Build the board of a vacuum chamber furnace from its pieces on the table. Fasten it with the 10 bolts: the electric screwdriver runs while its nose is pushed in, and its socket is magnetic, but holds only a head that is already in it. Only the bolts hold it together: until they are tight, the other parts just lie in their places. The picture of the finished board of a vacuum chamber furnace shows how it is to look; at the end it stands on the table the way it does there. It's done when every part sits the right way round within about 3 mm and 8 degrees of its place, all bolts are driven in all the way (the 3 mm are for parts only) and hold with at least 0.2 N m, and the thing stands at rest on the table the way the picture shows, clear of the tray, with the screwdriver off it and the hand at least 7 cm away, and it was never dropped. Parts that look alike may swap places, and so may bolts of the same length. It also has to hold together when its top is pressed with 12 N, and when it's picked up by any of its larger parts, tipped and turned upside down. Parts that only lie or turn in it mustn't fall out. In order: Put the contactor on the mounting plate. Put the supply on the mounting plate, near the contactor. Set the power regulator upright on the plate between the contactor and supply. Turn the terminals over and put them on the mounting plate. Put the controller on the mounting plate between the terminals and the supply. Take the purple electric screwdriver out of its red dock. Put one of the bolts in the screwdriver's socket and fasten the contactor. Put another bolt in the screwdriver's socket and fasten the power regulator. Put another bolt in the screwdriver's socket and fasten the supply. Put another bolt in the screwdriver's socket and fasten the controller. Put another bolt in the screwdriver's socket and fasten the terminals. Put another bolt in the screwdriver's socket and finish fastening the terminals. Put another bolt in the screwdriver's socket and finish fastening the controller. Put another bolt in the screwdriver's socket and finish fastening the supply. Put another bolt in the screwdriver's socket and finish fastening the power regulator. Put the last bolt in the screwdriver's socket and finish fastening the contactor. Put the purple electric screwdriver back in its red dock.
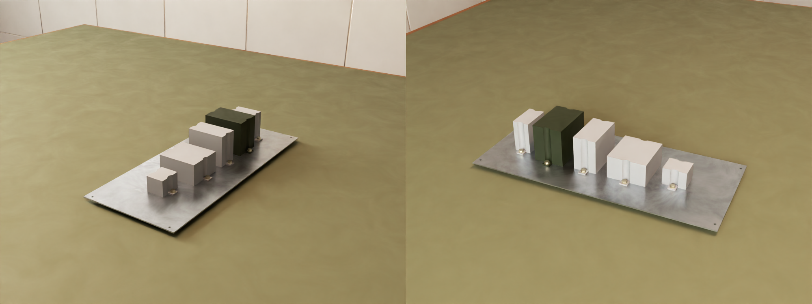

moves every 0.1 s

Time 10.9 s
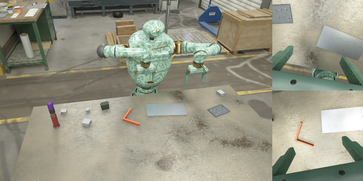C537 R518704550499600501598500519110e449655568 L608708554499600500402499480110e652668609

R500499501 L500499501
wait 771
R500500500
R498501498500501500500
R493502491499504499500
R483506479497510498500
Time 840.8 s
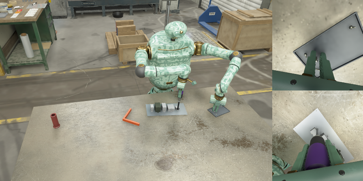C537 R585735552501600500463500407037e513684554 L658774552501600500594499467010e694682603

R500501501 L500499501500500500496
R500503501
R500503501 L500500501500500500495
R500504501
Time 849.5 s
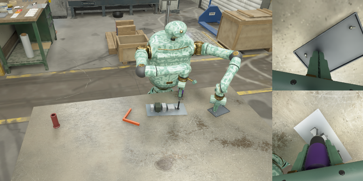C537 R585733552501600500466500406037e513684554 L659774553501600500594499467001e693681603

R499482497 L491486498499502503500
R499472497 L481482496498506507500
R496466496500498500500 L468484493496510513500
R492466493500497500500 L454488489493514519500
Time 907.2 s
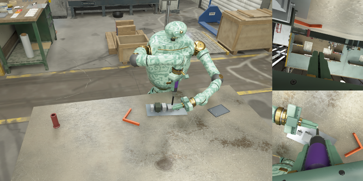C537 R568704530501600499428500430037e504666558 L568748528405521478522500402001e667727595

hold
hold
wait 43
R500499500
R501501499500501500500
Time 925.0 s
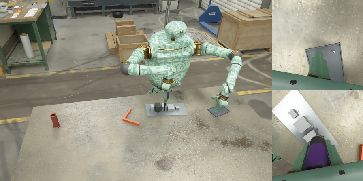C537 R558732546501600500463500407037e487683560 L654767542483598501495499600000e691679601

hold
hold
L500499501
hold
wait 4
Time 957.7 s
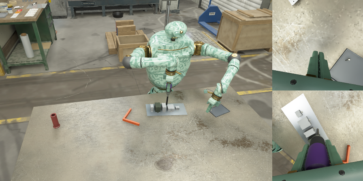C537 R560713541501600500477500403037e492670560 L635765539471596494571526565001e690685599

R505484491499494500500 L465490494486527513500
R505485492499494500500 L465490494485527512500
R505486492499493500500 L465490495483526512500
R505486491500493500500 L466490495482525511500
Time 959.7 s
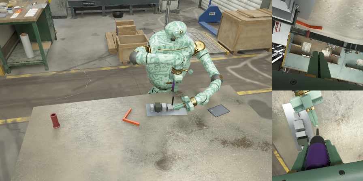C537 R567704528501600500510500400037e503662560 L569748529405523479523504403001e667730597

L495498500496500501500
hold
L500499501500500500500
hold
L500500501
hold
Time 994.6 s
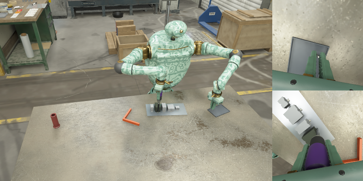C537 R546735546502600500462501407037e476684565 L652768551500600500451500587008e692678602

R500499501 L500500501500499500500
R500500501 L500501500500496500500
R500501502 L500501500500493500500
R500502502 L500501500500488500500
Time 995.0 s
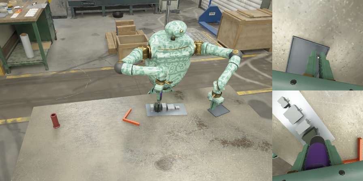C537 R546735546502600500462500407037e476684565 L652769551500600501445499583008e692678602

R500502501 L501501501500484500500
R499502501 L501501501500482500500e505510502
R499503501 L501502500500482500500
R500503500 L501503500500483500500
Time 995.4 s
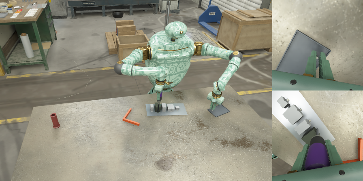C537 R546736546502600500462500407037e476686565 L653770550500600501425499566008e693682602

L501500499500483500500
R500502501 L500502501500483500500e504513504
R499503501 L500503501500483501500e509536511
L501503500500482500500e511555516
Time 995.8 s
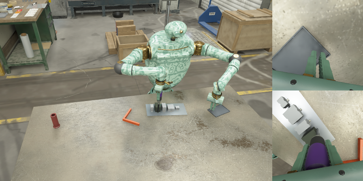C537 R546736546502600499462500407037e476685565 L653771551499600501411499546008e695689605

L504503500500482500500e506557516
L503503500500484500500e501549514
L502502500500487500500e497537510
R499503501 L501504501500492499500
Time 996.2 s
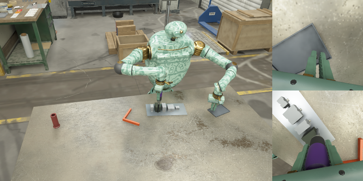C537 R546736546502600499462500407037e476685565 L654772551499600501403499525008e696709610

L501505500
L500505499499499500500e498506502
R500503501 L499505500
L499503500500500500500
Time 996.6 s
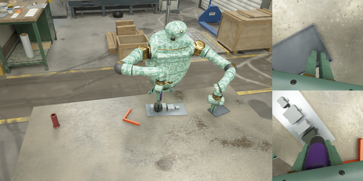C537 R546736546502600499462500407037e476685565 L654774550499600500403499523008e695712611

L500502500
R500503501
hold
R500504501
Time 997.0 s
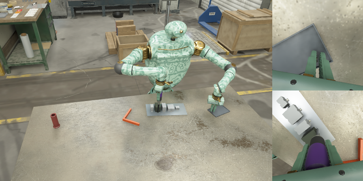C537 R546737546502600499462500407037e476685565 L654774550499600500403499524008e695712611

hold
hold
hold
hold
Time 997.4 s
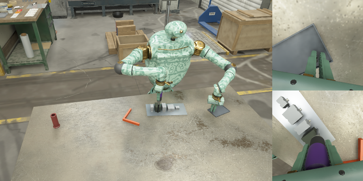C537 R546737546502600499462500407037e476685565 L654774550499600500403499524008e695712611

R500503500
hold
hold
R499503501
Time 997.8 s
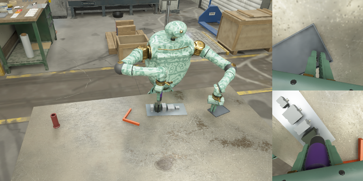C537 R546737546501600500462500407037e477685565 L654774550499600500403499524008e695712611

hold
hold
hold
hold
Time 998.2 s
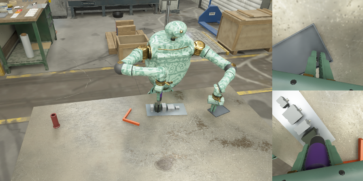C537 R546737546502600499462500407037e476685565 L654774550499600500403499524008e695712611

hold
hold
hold
hold
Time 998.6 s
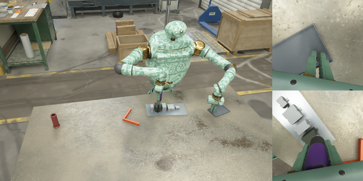C537 R546737546502600499463500407037e476685565 L654774550499600500403499524008e695712611

hold
hold
hold
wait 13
R499499501 L500500500500500500503
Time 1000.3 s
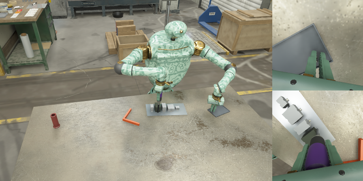C537 R546737546502600499462500407037e476685565 L654774550499600500403499524008e695712611

R499490501500498500500 L500500500500500500503
R498484501500497500500 L500500500500500500496
R499486501
hold
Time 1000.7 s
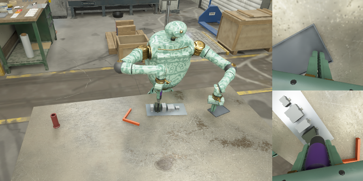C537 R546733546502600499465500406037e476683566 L654774550499600500403499524003e695712611

hold
L500500501500500500495
hold
hold
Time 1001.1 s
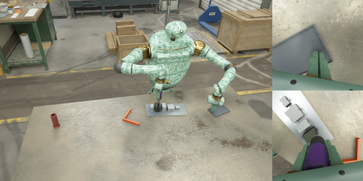C537 R546733546502600499465500406037e476683566 L655774550499600500403499524001e695712611

hold
hold
hold
hold
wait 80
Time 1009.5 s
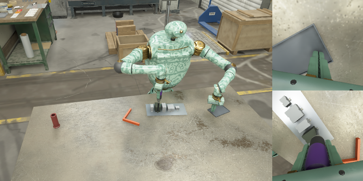C537 R546733546502600499465500406037e476683566 L655774550499600500403499524001e695712611

R499496500 L499498501
R500492499 L499495501
R501483498 L497490500499503501500
R503473496 L494486498498508502500
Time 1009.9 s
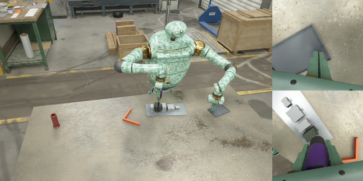C537 R546728545502600500465500406037e476681565 L654772550498600500404498527001e695711611

R505468496 L489485497497515504500
R506471496500502500500 L482489496495523506500
R508476495500503500500 L478493495494528508500
R509481495500504500500 L477494494492530508500
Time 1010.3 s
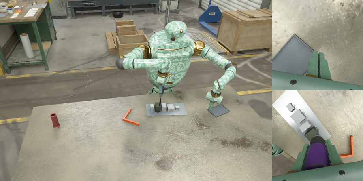C537 R548718543502600500462501407037e480675564 L647768548490599496416494553001e695710610

R510484494500504500500 L477495494491530507500
R510485493500504500500 L477495494490530507500
R511485493499504500500 L477494494489529506500
R511485493499504500500 L477494494488529506500
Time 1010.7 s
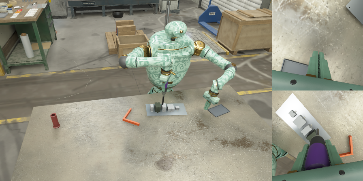C537 R553712540502600500456500410037e485671563 L635766545476596488452498588001e695711610

R511484494500504500500 L477494494486529505500
R511484494500504500500 L476494494485529505500
R511485494500504500500 L476494494485528504500
R511485493499504500500 L476494494484528503500
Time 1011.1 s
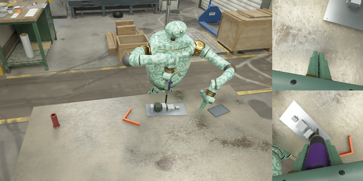C537 R558705537501600500451501413037e491667561 L625763543463591482492516598001e693713610

R511485493499504500500 L477494494483527503500
R511485493500504500500 L479493494482527503500
R511485493500504500500 L478493494481526502500
R511485493499504500500 L477493493480525502500
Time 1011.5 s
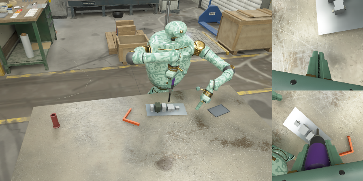C537 R563700533501600500446501416037e497663560 L615761541452584475528542587001e692715609

R511485493499504500500 L476494494479525501500
R511485493500504500500 L478493494478525501500
R510488494500503500500 L477494495478524500500
R507492496499502500500 L476494494477522500500
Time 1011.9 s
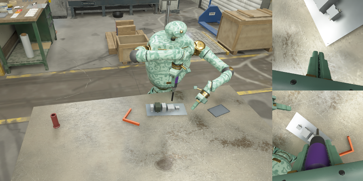C537 R567695530501600500442500419037e504659560 L605758538441575470553565555001e690718608

R503497498 L475494494476522499500
R501502500500501500500 L477493494475521499500
R500505500 L477493495475520499500e495504496
R500505500 L478493496474519499500
